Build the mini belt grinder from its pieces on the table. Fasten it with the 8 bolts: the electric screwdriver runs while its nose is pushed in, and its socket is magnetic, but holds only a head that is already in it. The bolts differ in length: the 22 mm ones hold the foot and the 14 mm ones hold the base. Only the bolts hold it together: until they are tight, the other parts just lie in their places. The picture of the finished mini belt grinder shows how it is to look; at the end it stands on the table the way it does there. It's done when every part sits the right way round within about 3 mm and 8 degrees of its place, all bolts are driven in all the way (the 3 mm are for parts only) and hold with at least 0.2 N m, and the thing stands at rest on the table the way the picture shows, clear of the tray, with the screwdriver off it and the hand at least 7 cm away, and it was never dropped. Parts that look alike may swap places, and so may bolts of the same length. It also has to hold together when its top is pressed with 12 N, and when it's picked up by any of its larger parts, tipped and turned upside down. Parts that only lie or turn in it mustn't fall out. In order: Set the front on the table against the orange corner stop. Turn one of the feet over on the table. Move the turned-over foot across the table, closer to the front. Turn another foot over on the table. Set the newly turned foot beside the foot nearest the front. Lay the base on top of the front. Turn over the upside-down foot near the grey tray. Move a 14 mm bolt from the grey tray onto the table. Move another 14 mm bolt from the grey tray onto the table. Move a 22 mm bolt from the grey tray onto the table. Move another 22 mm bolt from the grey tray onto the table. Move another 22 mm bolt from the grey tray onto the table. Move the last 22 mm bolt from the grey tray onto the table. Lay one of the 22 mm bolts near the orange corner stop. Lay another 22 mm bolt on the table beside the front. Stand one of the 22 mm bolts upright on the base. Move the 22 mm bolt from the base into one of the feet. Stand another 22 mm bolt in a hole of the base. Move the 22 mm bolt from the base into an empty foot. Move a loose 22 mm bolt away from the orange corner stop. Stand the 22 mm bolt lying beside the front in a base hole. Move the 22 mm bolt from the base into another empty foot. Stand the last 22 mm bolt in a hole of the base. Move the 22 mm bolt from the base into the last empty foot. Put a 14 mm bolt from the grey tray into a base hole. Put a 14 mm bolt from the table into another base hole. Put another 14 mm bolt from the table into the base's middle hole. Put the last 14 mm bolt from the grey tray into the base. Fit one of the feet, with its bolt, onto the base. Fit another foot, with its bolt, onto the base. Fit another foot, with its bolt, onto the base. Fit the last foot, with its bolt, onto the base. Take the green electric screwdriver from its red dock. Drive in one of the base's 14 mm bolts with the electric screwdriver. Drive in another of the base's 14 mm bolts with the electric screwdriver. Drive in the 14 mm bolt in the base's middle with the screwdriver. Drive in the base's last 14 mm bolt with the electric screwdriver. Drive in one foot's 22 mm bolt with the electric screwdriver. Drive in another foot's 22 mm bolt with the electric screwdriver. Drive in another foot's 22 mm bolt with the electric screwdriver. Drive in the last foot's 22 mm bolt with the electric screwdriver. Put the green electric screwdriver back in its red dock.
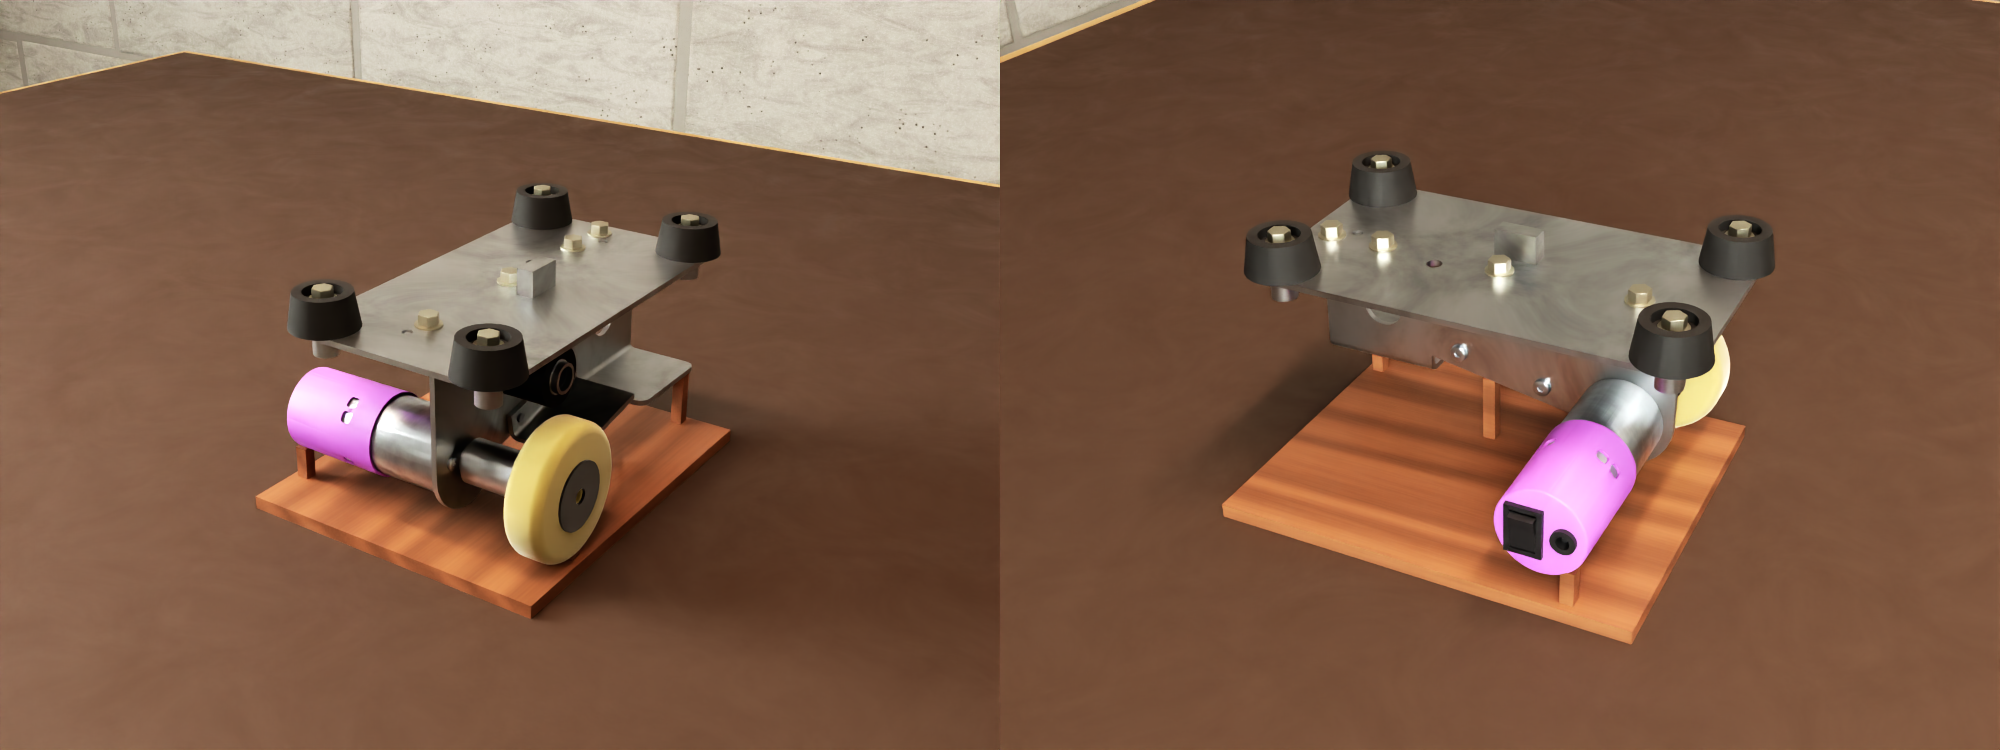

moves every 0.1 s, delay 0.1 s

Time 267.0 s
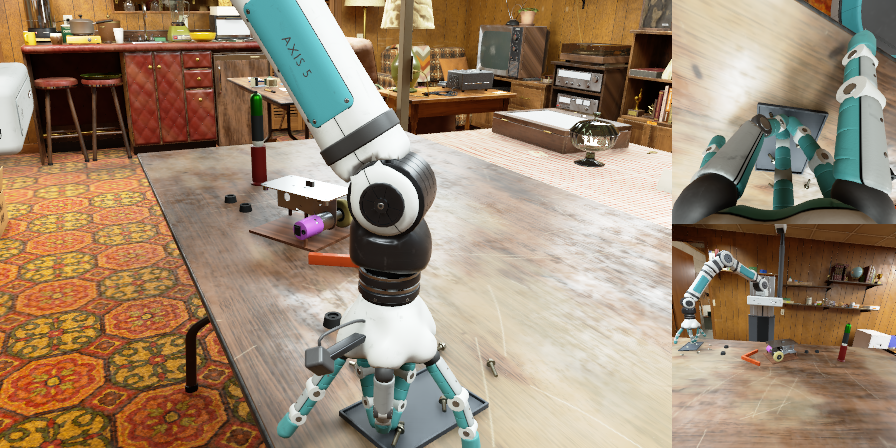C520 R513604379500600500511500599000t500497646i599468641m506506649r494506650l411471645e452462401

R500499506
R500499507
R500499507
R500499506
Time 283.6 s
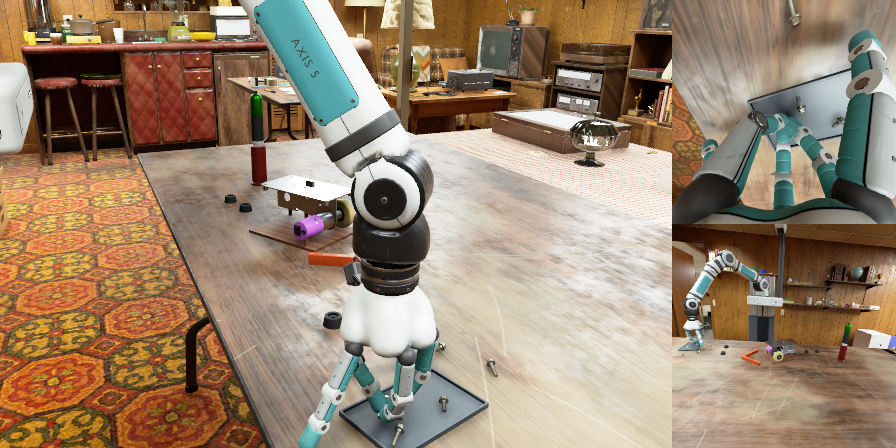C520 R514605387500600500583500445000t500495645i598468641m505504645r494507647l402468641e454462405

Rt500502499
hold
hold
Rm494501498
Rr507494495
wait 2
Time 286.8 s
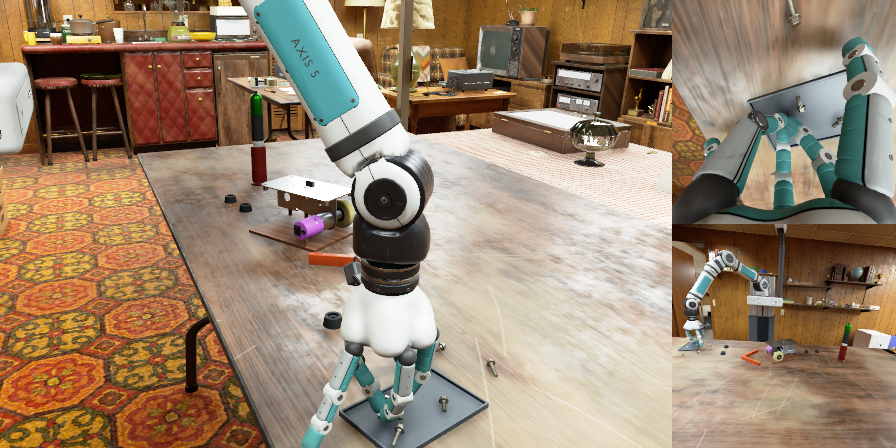C520 R514605387500600500583500445000t500494645i594470643m506504646r494507647l404469643e454462405

Rt500498500m501501500r499502500
Rt500495501i502499499m502504500r497504500l498499499
Rt500489501i509497494m504508500r495508500l493497495
Rt500488502i513496492r495508500l491497494
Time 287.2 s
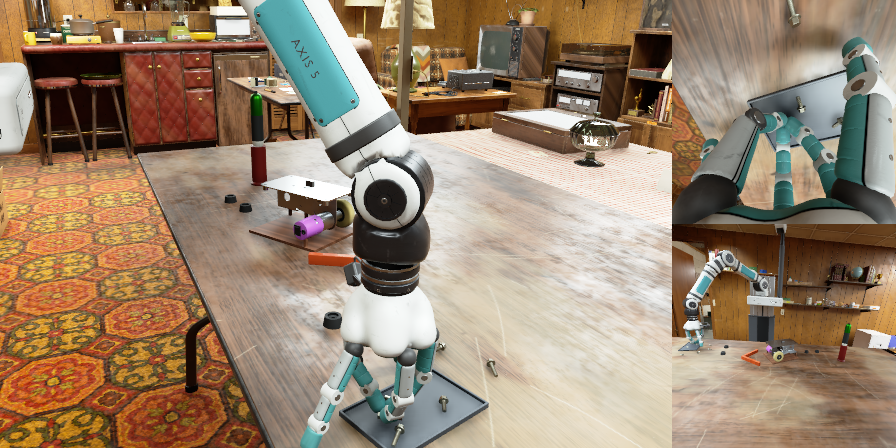C520 R514605387500600500583500445002t500492645i594469643m507505646r493508647l402468641e454462405

Rt500492501i513496491m502506501r498505500l494498496
Rt500498500i510497492r500501500l492497493
Rt500501500i505498495m500502501l493498493
Rt500502500r501499500l493498494
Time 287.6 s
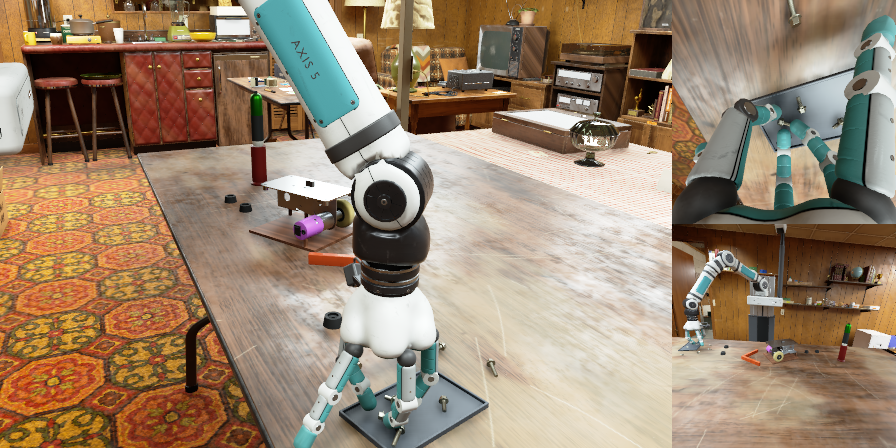C520 R514605387500600500583500445019t500481647i608465634m510512646r489515647l395466636e454462405

Ri505498495
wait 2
Ri502499498
Ri502499498
R499498500
R499493500
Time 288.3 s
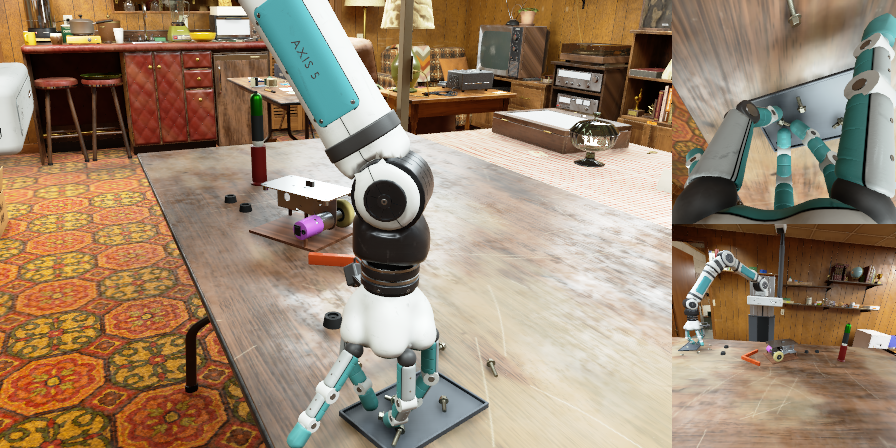C520 R514605387500600500583500445018t500483646i608464633m510513647r490514647l387463629e454462405

R500489498i504499496
R501486492
R503486486
R503488482
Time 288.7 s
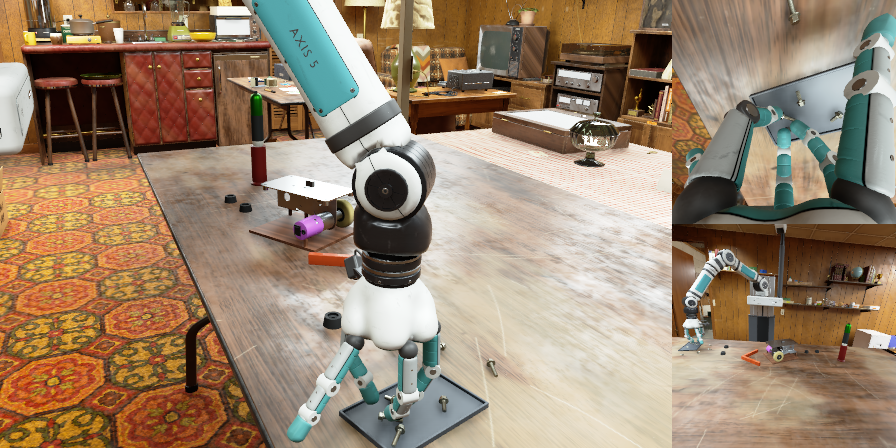C520 R515602385500600500583500445018t500483646i608465633m510513647r490514647l387463629e453460404

R503492482
R503494485
R503496490500499500500
hold
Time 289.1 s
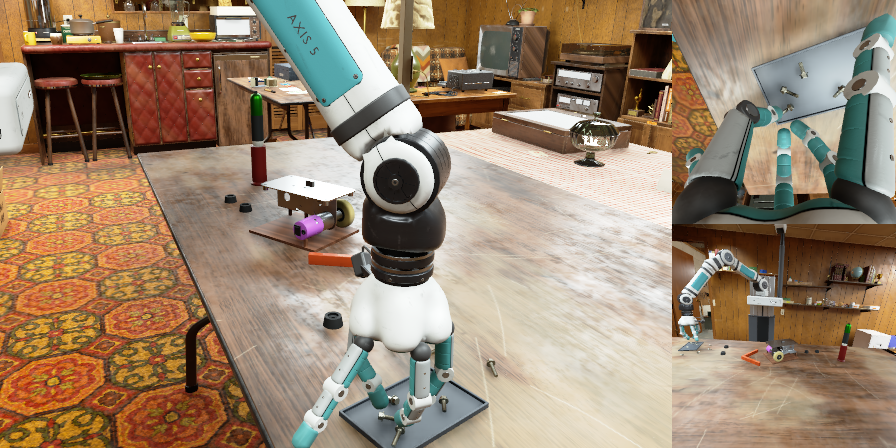C520 R517598378500600500584500445018t500483646i608465633m510513647r490514647l387463629e452460401

R499498499500500500500
hold
hold
hold
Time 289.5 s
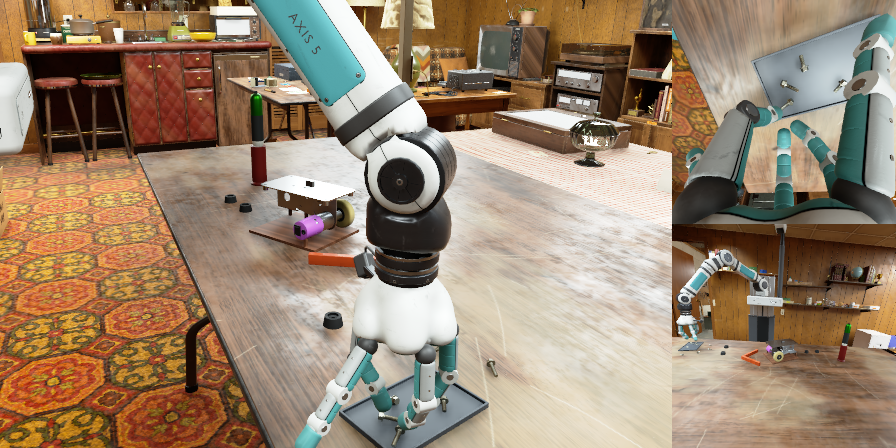C520 R517598377500600500584500445018t500483646i608465633m510513647r490514647l387464629e451460400

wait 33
R497499501500498500500t500502500i505499496m498498500r501498500
R492500504500494500500t500505500m497496500r503496500
R485501508500487500500
R474501513500478500500t500505500m497495500r503496500
R466502515500472500500t500505500m497495500r503496500
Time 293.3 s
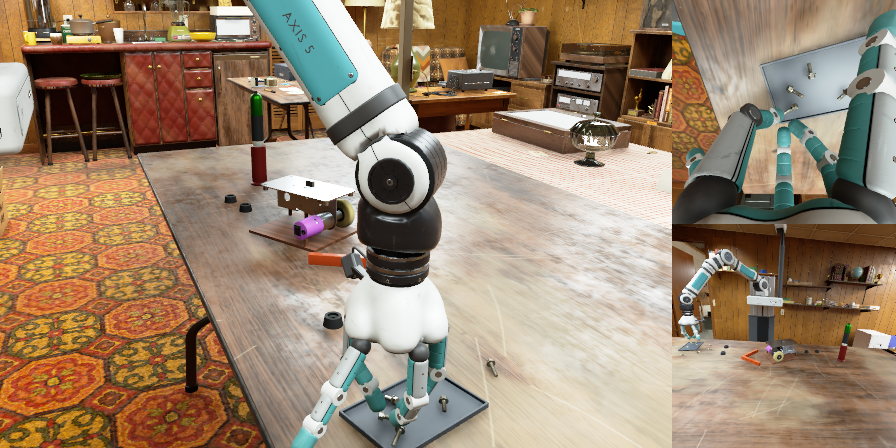C520 R514598378500600500589500454011t500487647i611464631m508511647r492511647l387464629e451459401

R463503516500470500500t500505500m496495500r503496500
R468505514500474500500t500505500m495494501r504495500
R481509509500484500500t500505500r505494501
R492512504500493500500t500503498i501499499m495495497r504496497
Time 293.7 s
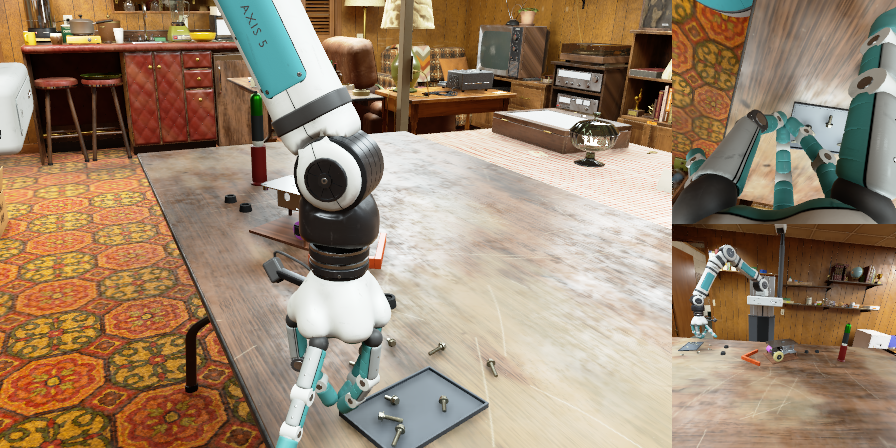C520 R500600384500600500600500493002t500493647i612464631m506506649r493508648l387464629e448452403

R497511501t500507496i498500501m492491496r507493494l503501502
R499507501t500511494i495501504m490490494r509491493l506502505
Ri494502505l506502505
Ri494502505l506502505
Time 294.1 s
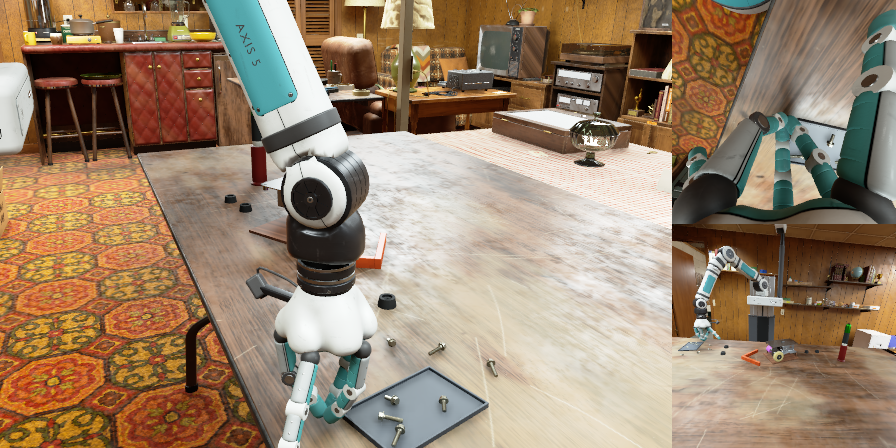C520 R498604385500600500600500500000t500494647i610464631m506504650r494505648l389464631e449454402

Rt500509494i494502505m491491494r508493494l506502505
R499499500t500509495i494502505r508493495l506502505
Ri494502504l506502504
R499500500t500510494m491491494r509493494l506502504
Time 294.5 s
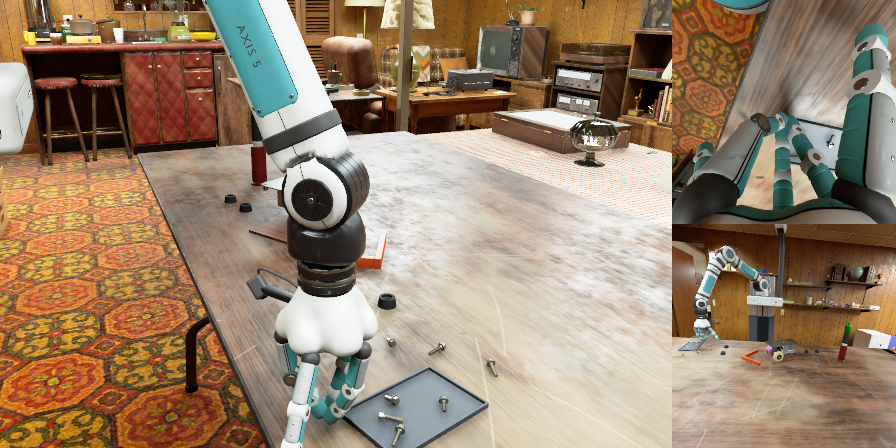C520 R498605385500600500600500499000t500494647i603466638m506504650r494504649l397467638e449454402

R500502501t500509494i498501501m491492494r508493494l503501502
R500504501i497501502r508493495l504501502
R499504501t500510494i496501502m491491494r508493494
R499504501t500511494r509493494
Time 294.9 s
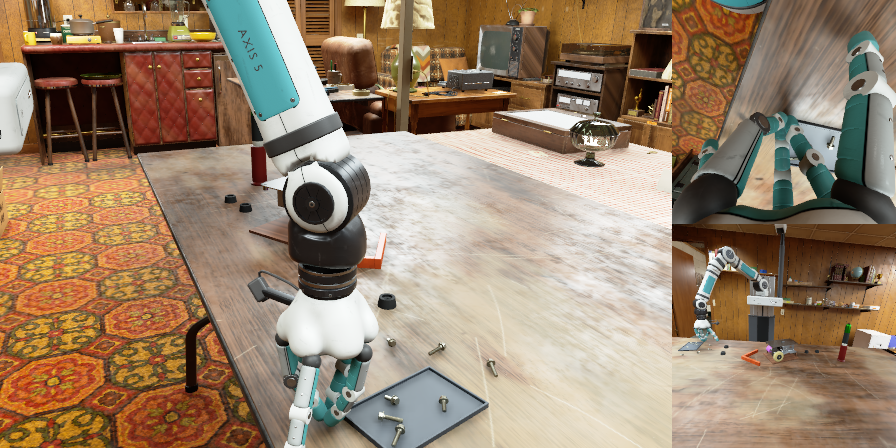C520 R498606385500600500600500499000t500493647i598468641m505503650r493504649l403468641e450455402

R499499500i497501502l504501502
Ri496501502l504501502
Rm491492494l504501502
Ri498501501l503501501
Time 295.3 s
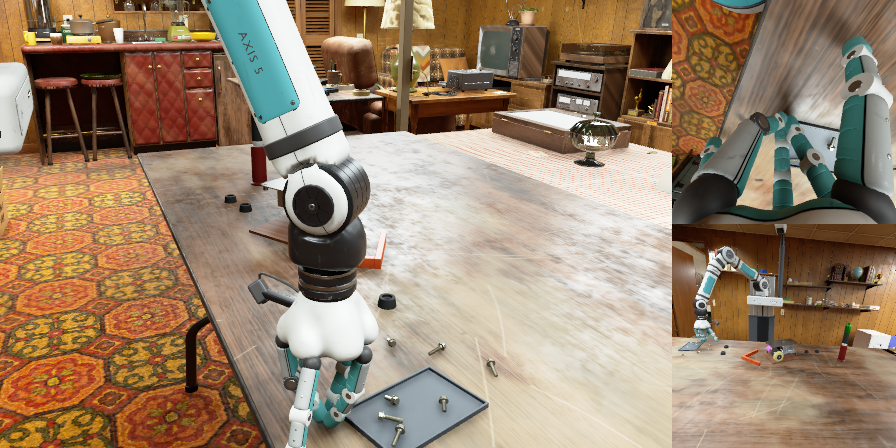C520 R498606385500600500600500499000t500493647i594469643m505503650r494503648l407470643e450455402

Ri498501501
Rl502501501
hold
R499498501
R499497501
R499495500
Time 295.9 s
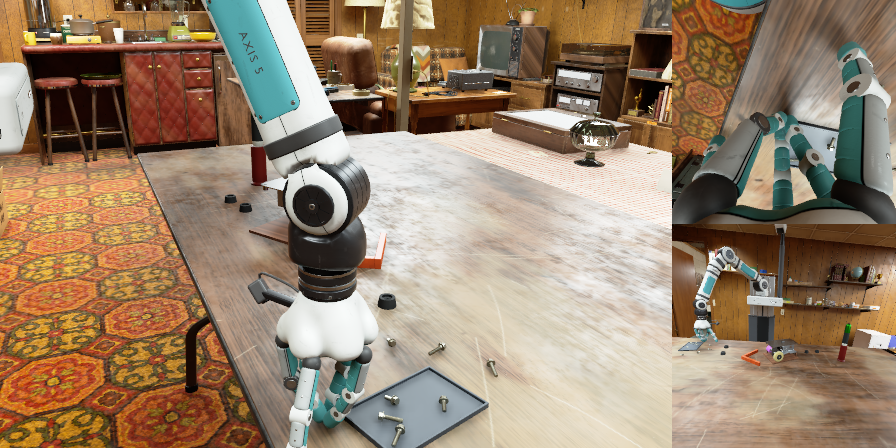C520 R498606386500600500600500499000t500493647i590471645m505502650r493503648l411471645e450455402

R499495500
R500496500
R500498500501500500500
hold
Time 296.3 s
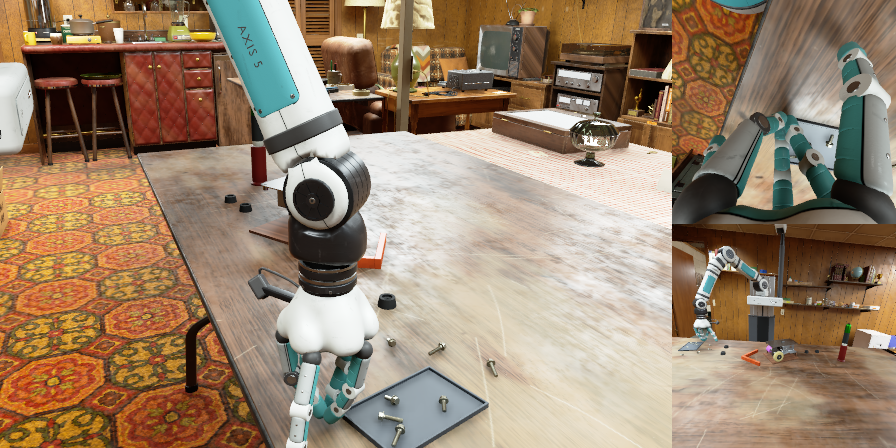C520 R498605386500600500600500499000t500493647i590471645m505502650r493503648l411471645e449454403

hold
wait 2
R501499500
R504499500
R506499500
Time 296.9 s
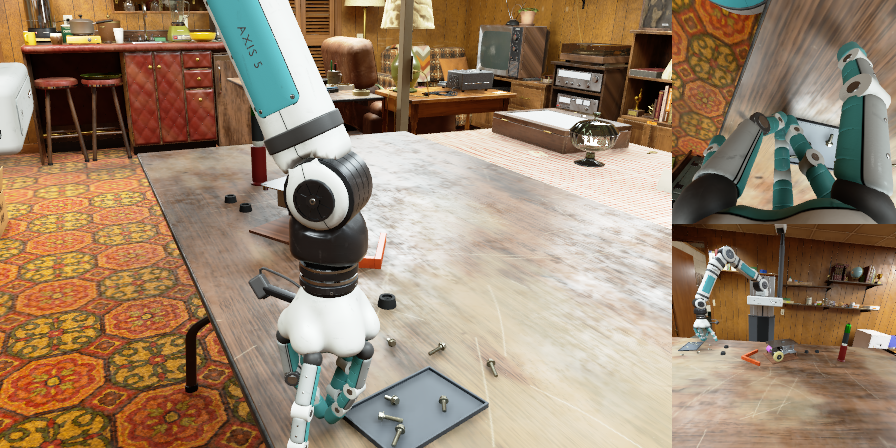C520 R499605385500600501600500499000t500493647i590471645m505502650r493503648l411471645e449455402

R506499501
R506499501
R506498500
R507498500m491493495r509494495l499500500
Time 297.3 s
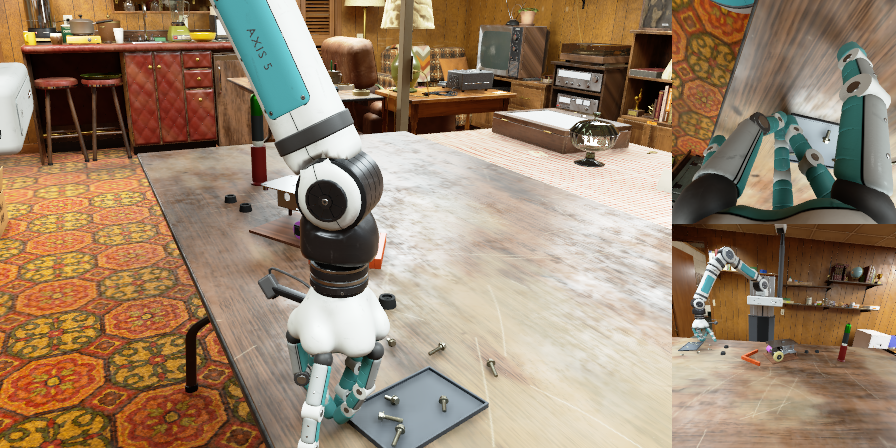C520 R501605385500600501600500499000t500493648i590471645m505502649r493503648l411471645e450456403

R507498500
R506498500
R505499500
R505500500l500500499
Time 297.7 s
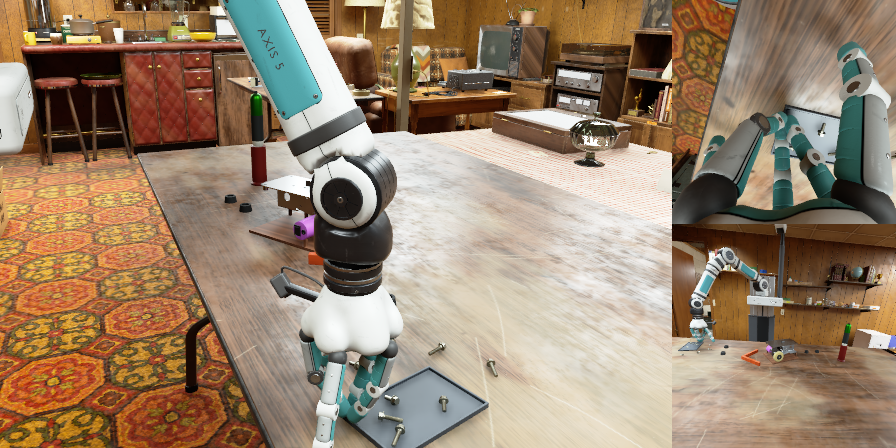C520 R505604386500600501600500499000t500494647i590471645m506503650r494504649l410471645e451457403

R506499499
R506499499
R506499499
R506499500
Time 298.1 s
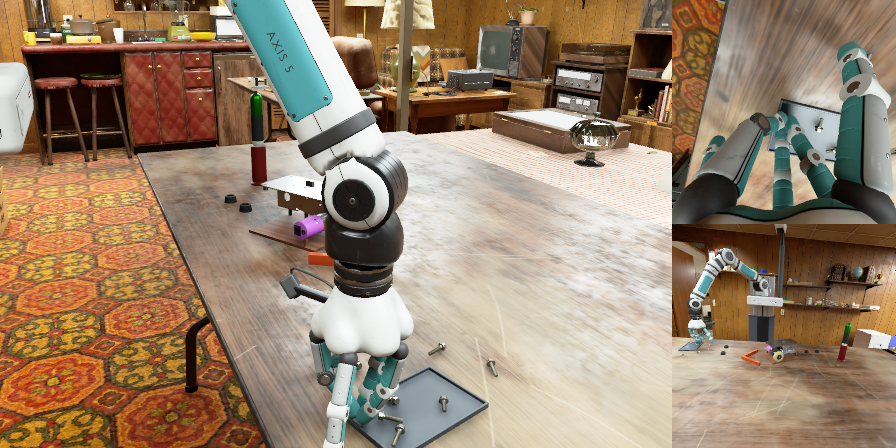C520 R508604385500600501600500499000t500494647i590471645m506503650r494504649l411471645e452459403

R505499500
R505499500
R505499501
R505499501
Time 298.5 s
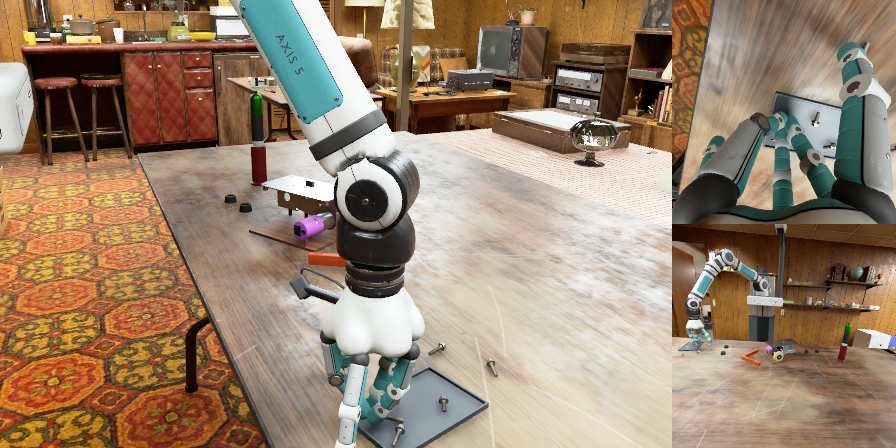C520 R510604385500600501600500499000t500494647i590471645m506503650r494504649l410471644e452460403

R506498500
R506498500
R506498500
R507498500
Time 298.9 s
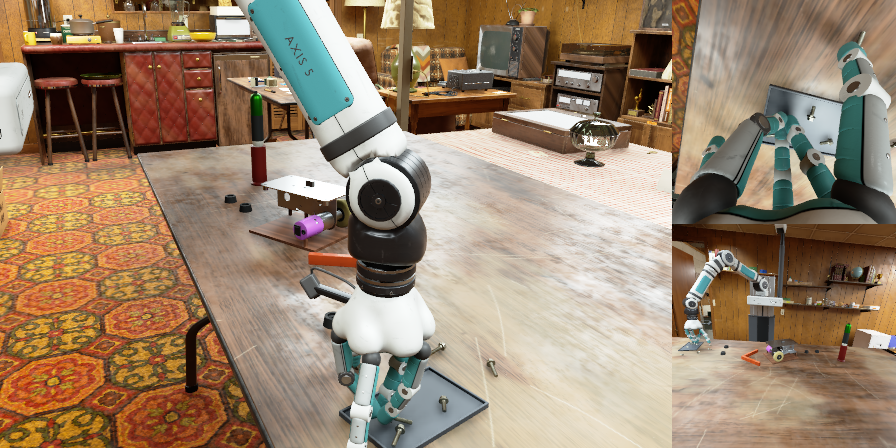C520 R513604385500600501600500499000t500494647i590471645m506503650r494504649l410471644e453461404

R507499500
R507499501
R506499501
R506499501
